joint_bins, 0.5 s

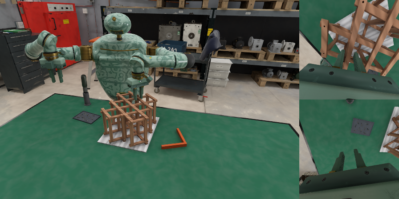R joints 111 62 -73 114 -132 143 -1, 450 -300 272, 0 0 -100, 0 100 0, 30. L joints 109 39 -88 116 134 -113 149, 455 140 177, 0 0 -100, 56 -83 0, 27. Torso joints 224. Base. Camera 1336 189 628, -88 2 -47, 1 100 2

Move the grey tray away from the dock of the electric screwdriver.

126 127 129 131 130 126 125 89 136 129 128 127 137 125 128 61 128 128 128 128
